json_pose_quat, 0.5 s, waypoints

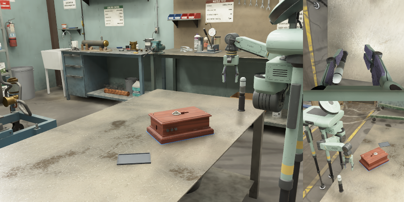R 548 -410 991, 0 1 -100, 98 20 0, 60. Base. Camera -55 1309 1359, 55 -79 -27, -82 -57 -3
{"arm": {"position": [0.548, -0.410, 0.991], "rotation": [0.001, -0.633, -0.774, -0.004], "gripper": 0.060}, "base": [0.000, 0.000, 0.000]}

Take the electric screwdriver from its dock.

{"arm": {"position": [0.509, -0.538, 1.010], "rotation": [0.001, -0.737, -0.676, 0.000]}}
